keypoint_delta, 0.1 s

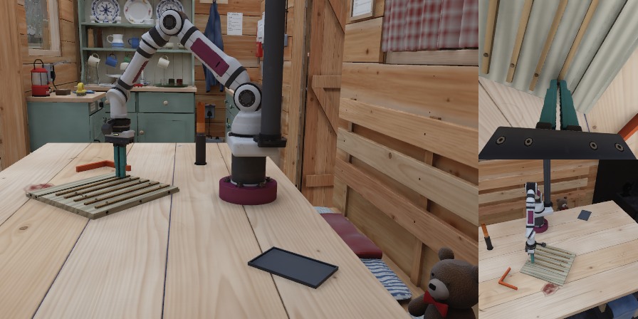R -367 355 1340, -1 100 0, -96 0 28, 5. Camera 1149, 1 22 98, 100 -2 0

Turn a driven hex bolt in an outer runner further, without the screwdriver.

R500508499496500502505500499
